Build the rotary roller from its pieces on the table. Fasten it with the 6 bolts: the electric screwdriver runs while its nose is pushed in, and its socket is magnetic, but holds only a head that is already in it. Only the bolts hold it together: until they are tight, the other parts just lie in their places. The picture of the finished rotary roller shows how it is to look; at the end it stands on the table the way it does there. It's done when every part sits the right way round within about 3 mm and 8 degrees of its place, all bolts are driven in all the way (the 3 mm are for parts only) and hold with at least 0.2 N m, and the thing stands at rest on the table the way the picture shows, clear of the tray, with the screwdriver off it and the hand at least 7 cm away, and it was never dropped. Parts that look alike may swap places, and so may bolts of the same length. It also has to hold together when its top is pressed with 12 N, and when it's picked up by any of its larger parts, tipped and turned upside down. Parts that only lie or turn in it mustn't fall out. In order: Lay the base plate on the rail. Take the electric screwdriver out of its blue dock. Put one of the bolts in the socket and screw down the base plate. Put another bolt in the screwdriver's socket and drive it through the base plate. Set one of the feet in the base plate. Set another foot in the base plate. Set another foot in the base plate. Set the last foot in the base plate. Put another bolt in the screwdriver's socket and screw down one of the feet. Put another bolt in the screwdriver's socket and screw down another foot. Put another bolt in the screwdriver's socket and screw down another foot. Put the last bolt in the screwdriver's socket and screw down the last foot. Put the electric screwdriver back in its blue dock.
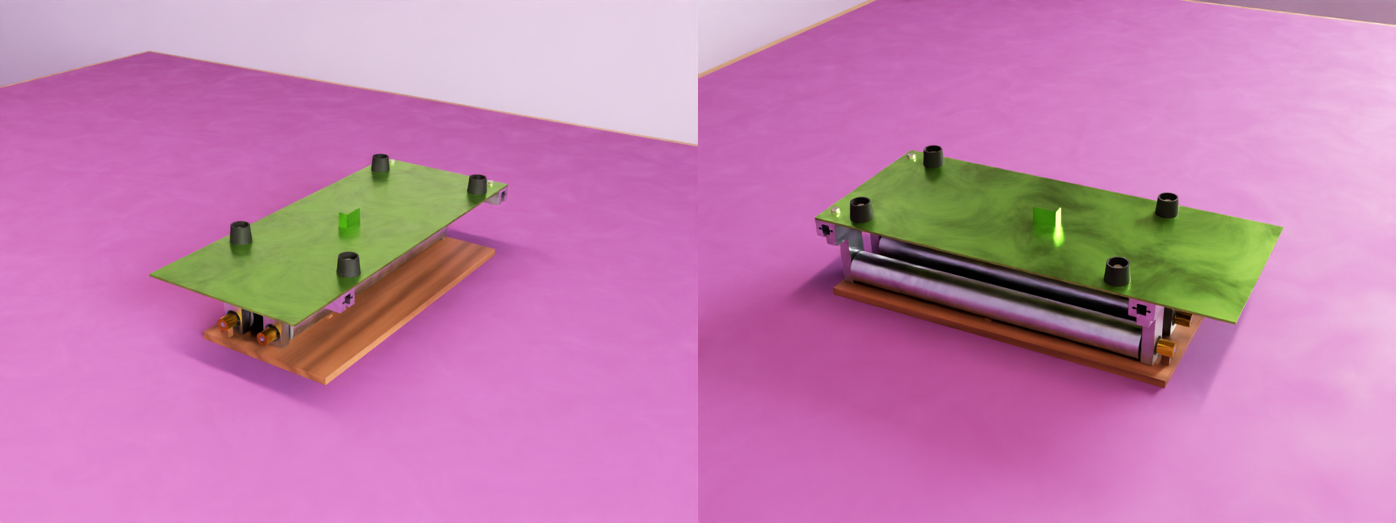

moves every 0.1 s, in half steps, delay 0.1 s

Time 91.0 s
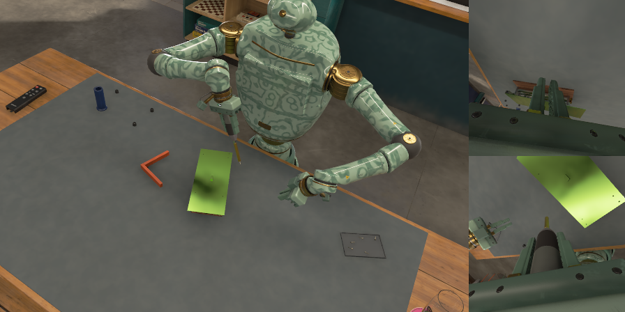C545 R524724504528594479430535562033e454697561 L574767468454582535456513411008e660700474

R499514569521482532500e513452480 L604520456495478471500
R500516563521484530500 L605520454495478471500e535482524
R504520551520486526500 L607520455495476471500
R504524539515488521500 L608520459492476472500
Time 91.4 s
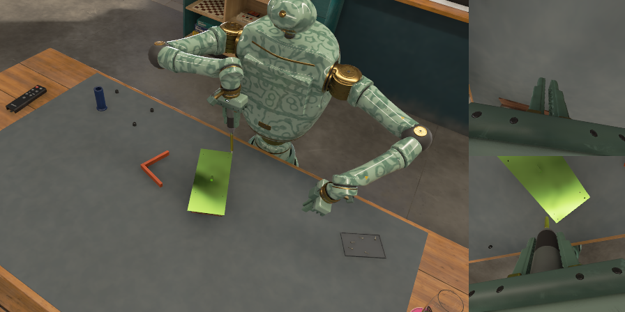C545 R524728518509600496418510557033e455687558 L595771459467591525474517405008e669697480

R502532527 L609522463492476474500
R497530516 L608520461490476474500
R497518508 L603520462490476474500
L599520461488474476500
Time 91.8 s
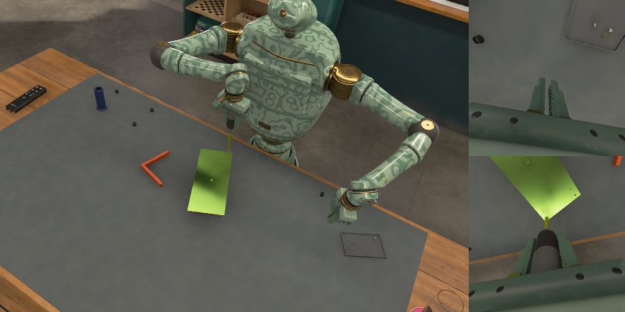C545 R524734523502600501416502554033e457686556 L618775451480597515494514401008e676695486

L597522461487474478500
L589524464487476478500
L576526470489480480500
L557532475490484486500
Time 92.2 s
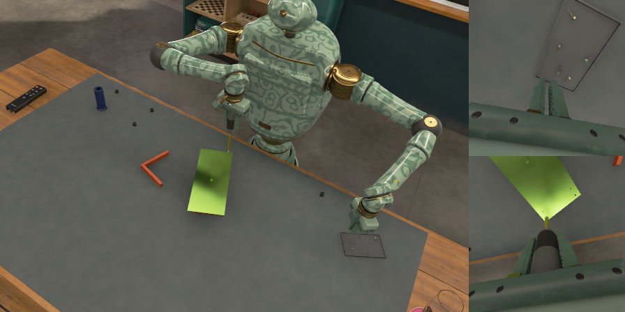C545 R525735523502600501416502554033e457687556 L637780443494600505514506401008e680694490

L533538485493492493500
L513536492
L504522499
hold
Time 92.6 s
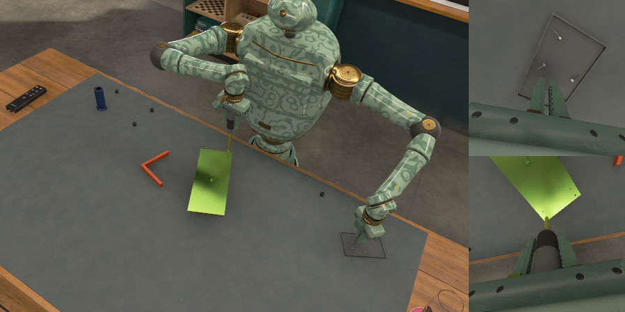C545 R525735523502600501416502554033e457687556 L643787440499600501519501402008e680696490

hold
hold
hold
hold
hold
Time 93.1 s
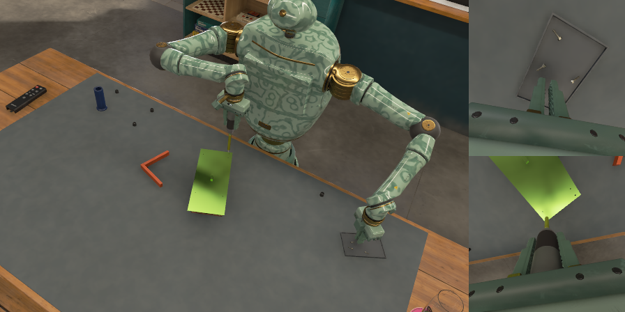C545 R525735523502600501416502554033e457687556 L643788440499600501519501402008e680696490

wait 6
R502500502
R503506507
R505510509
R505510509
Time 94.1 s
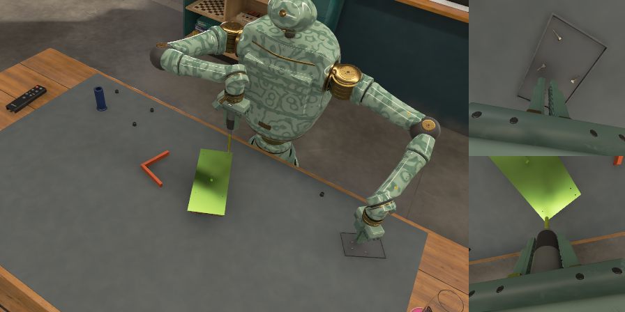C545 R525735523502600501416502553033e457687556 L643788440499600501519501402008e680696490

R505510507
R503506505
R502502502
R500500502
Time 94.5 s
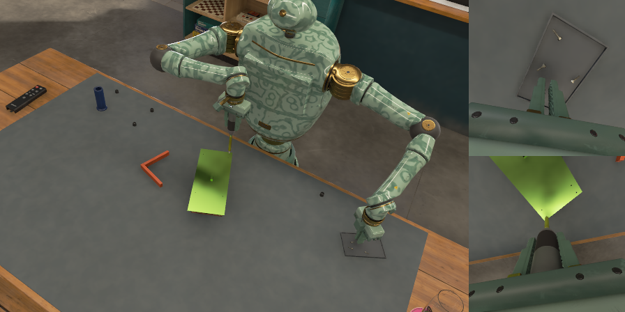C545 R526738524502600501416502553033e457689556 L643788440499600501519501402008e680696490

R500502502
hold
R500502502
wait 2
R500500500
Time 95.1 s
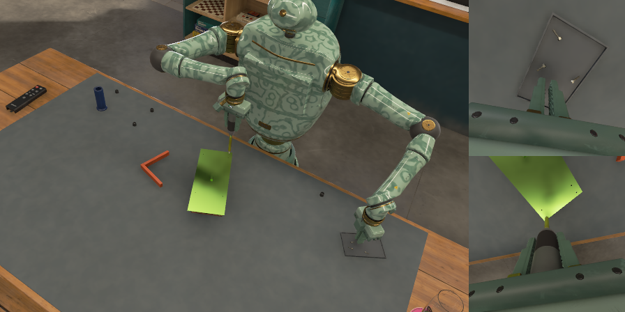C545 R526738524502600501416502553033e457689556 L643788440499600501519501402008e680696490

hold
hold
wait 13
Re520332511
Le498498498
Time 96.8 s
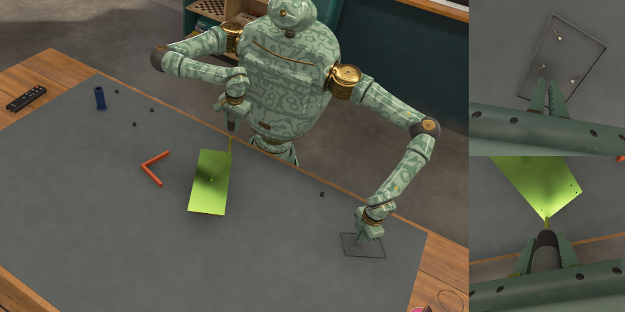C545 R526738524502600501416502554033e457689556 L643788440499600501519501402008e680696490

R496494497
hold
hold
hold
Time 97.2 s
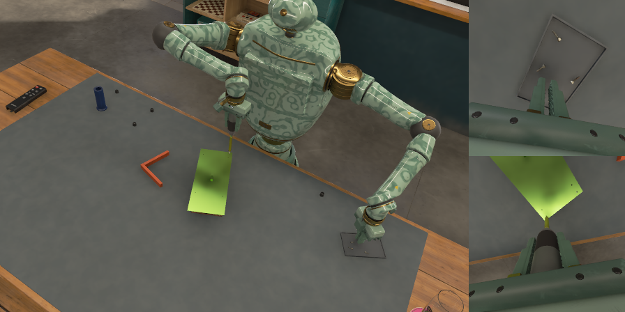C545 R526738524502600501415502553033e460668557 L643788441499600501519501402008e679695490

hold
R500500502500500502500
hold
R498496500
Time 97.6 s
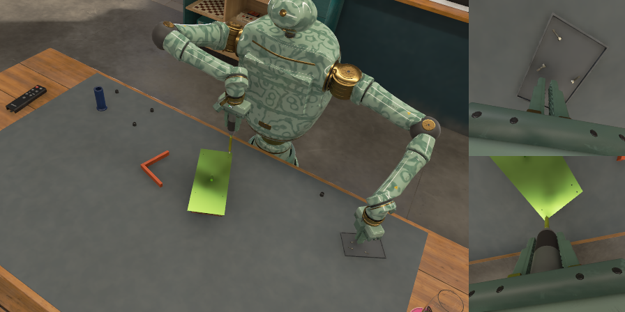C545 R526738524503600501416502553033e460668557 L643788440499600501519501402008e679695490

R498494500
hold
hold
R500500500
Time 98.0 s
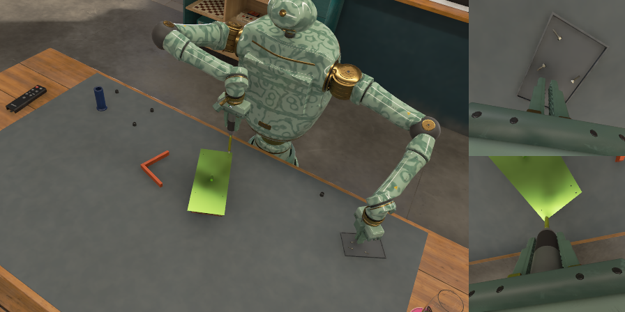C545 R525738524502600501415501553033e460667557 L643788440499600501519501402008e679695490

R500502500
hold
R502502502
hold
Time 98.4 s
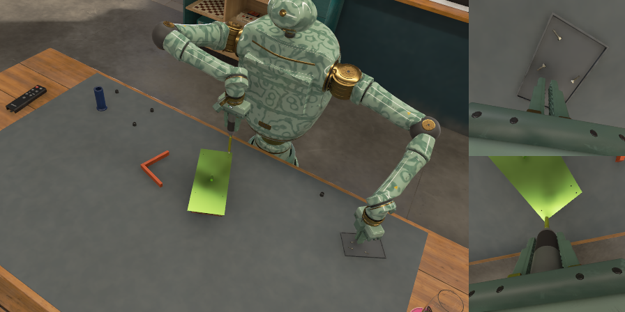C545 R525738524502600501416501553033e460667557 L643788440499600501519501402008e679695490

R500500502
R500500500
hold
hold
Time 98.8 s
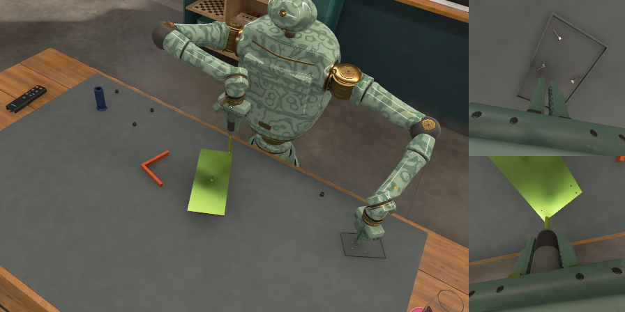C545 R525738524502600501416501553033e460667557 L643788440499600501519501402008e679695490

hold
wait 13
Re529426507
hold
hold
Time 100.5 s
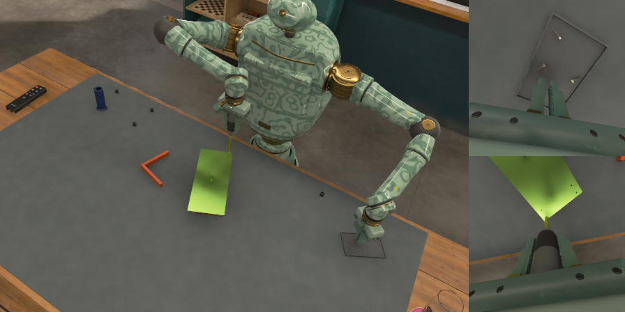C545 R525738524502600501415501553033e462662557 L643787440499600501519501402008e679695490

hold
hold
hold
hold
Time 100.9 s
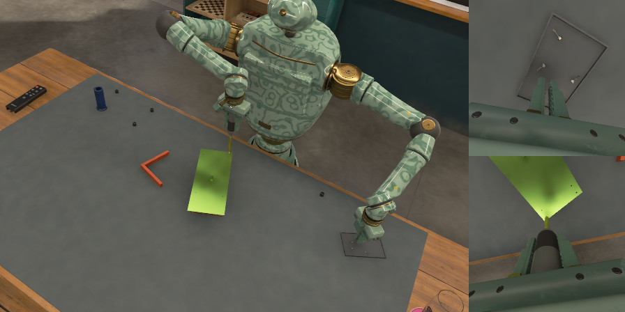C545 R525738524503600501416502554033e464658558 L643788440499600501519501402008e679695489

hold
R500498500
R500494500
hold
R502496500
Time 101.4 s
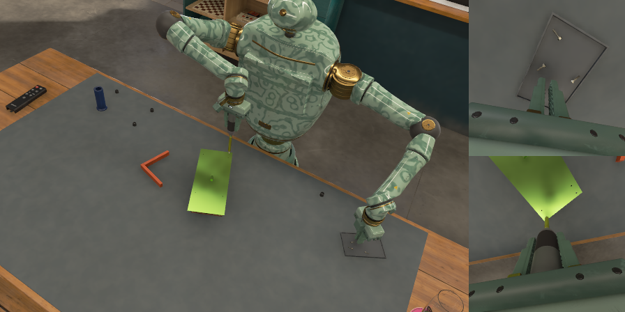C545 R525738524502600501415501553033e464658558 L643788440499600501519501402008e679695489

R502500500
R500502500
R500502502
hold
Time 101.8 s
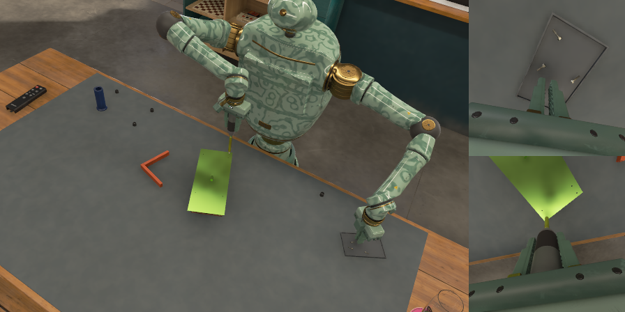C545 R526738524502600501415501553033e464658558 L643788440499600501519501402008e679695489

R500500502
R500502502
hold
R502500502
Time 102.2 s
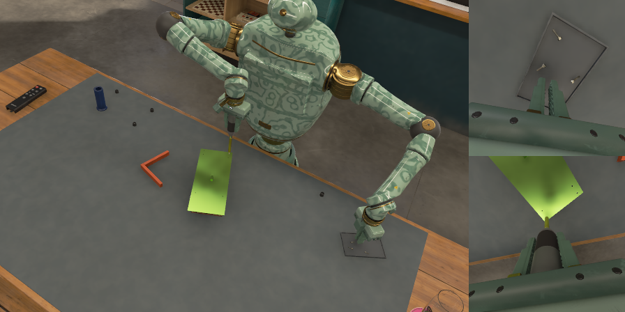C545 R526739524502600501415502553033e464658558 L643788440499600501519501402008e679695489

R502500500
R500502500
hold
R500500502
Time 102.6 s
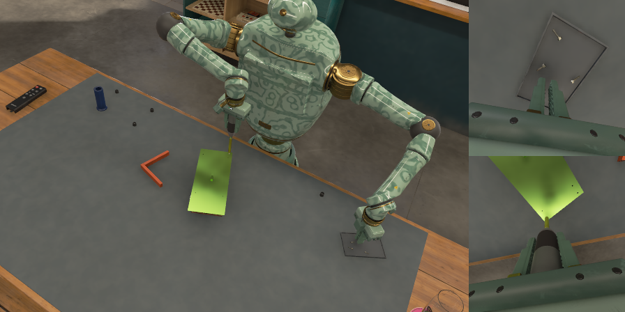C545 R526740524502600501415501553033e464659557 L643788440499600501519501402008e679695489

R500500502
R500502502
R500502502
R500502502
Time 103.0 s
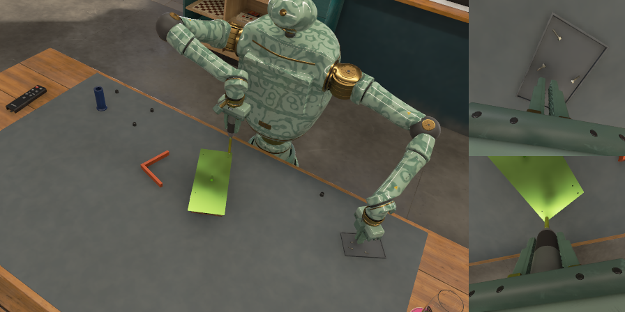C545 R526740524502600501415502553033e464659557 L643788440499600501519501402008e679695489

hold
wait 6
Re526456502
hold
hold
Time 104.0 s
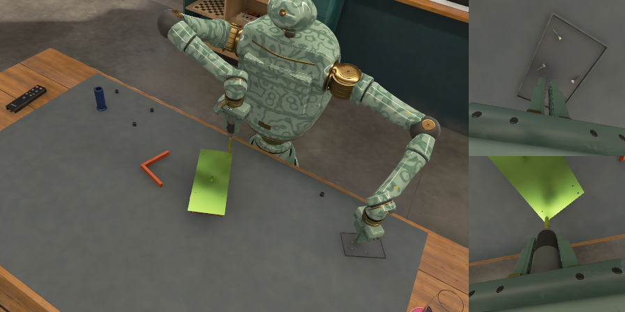C545 R525741524503600501415502553033e465656558 L643788440499600501519501402008e679695490

R502500500 L500498500
hold
hold
hold
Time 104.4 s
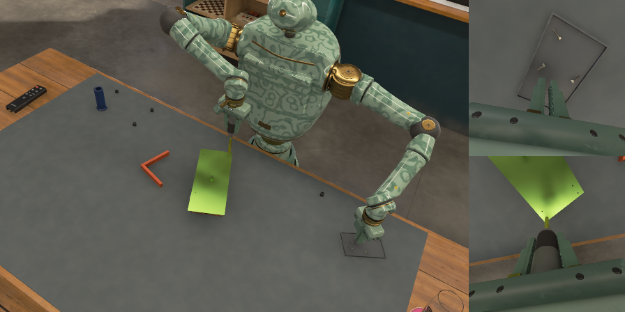C545 R526740524502600501415501553033e467653558 L643788440499600501519501402008e679695490

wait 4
R502500500
R502500498
hold
R502500498
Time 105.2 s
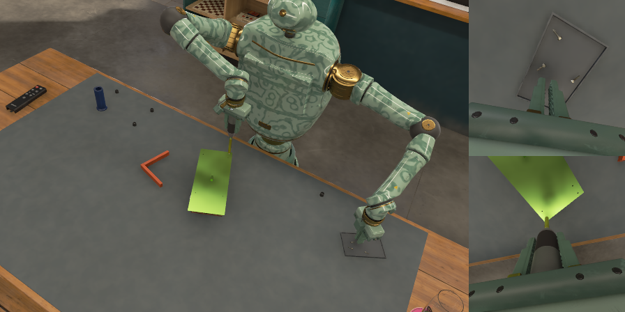C545 R526740524502600501415501553033e467653557 L643787440499600501519501402008e679695490

R502500498
R505500497
hold
hold
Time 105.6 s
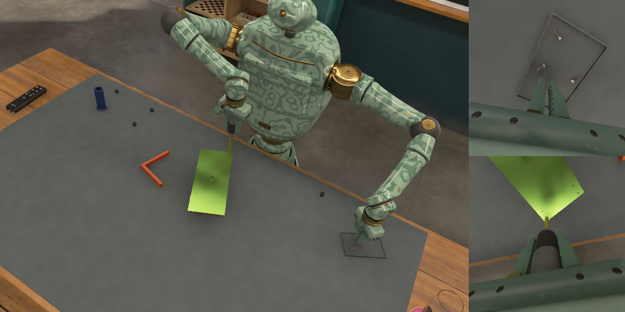C545 R526740523502600502415500553033e468653557 L643787440499600501519501402008e679695490

hold
hold
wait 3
Re503490505
hold
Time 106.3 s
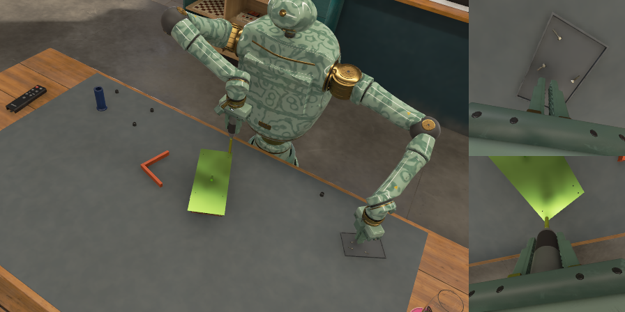C545 R526740523501600502415500553033e468653556 L643787440499600501519501402008e679695490

R502498498
hold
hold
hold
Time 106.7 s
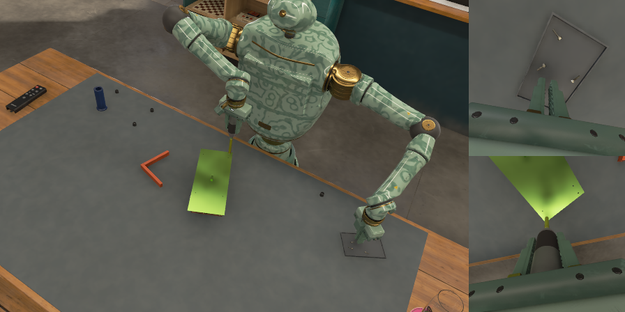C545 R526740523501600502415500553033e469652557 L643787440499600501519501402008e680696490

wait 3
R500500502
R497500504
R495500503
R497500504
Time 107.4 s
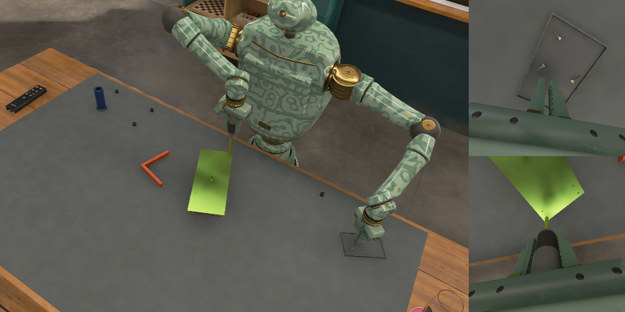C545 R526740524502600501415501553033e469652557 L643788440499600501519501402008e680696490

R497500504
hold
R497500504
hold
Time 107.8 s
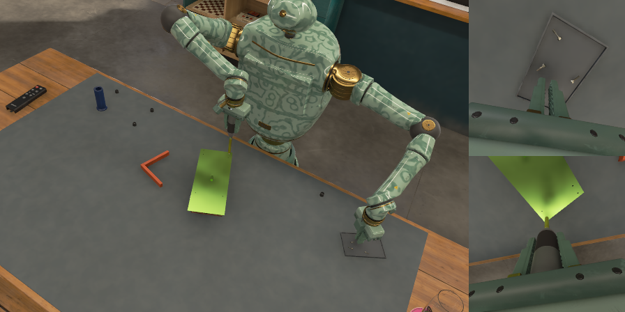C545 R526740524502600501415502553033e468652558 L643788440499600501519501402008e680696490

R497500504
R497500504
R497500504
R497500504
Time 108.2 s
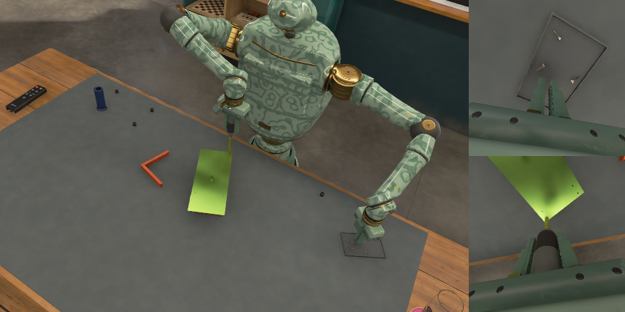C545 R525740524503600500415503553033e467652559 L643788440499600501519501402008e680696490

hold
hold
hold
hold
Re512486498
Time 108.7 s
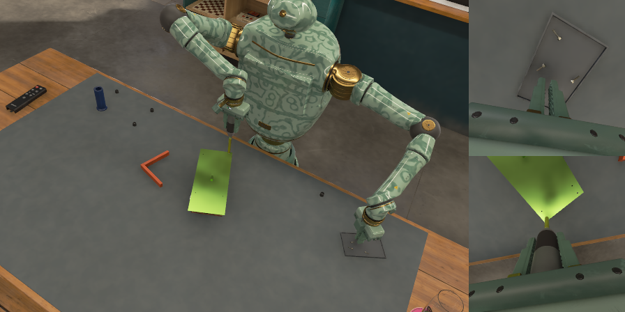C545 R525740524503600500415502553033e467652559 L643788440499600501519501402008e680696490

hold
hold
hold
hold
